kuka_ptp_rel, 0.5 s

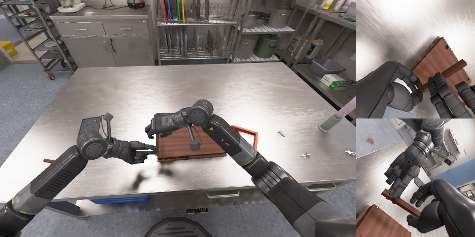R joints 41 17 -42 103 -117 68 135, 449 55 120, 29 26 -92, -7 96 25, 24, tips 15 28 124, 24 66 125, 6 67 125, -10 40 66, -21 39 60. L joints 24 42 -35 118 66 -67 128, 400 67 97, 5 -97 -22, -28 -23 93, 6, tips 15 -36 124, 23 -57 125, 6 -57 125, -10 -43 56, -22 -42 51. Torso joints 275. Base. Camera 100 -4 604, 67 -5 -74, -6 -100 0

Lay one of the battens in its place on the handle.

R: GRIP(6.5)
R: SET_thumb({thumb_x 0.1, thumb_y 8.9, thumb_z 0.1})
R: SET_index({index_x 0.0, index_y -9.8, index_z 0.1})
R: SET_middle({middle_x -0.2, middle_y -9.6, middle_z -0.1})
L: GRIP(0.0)
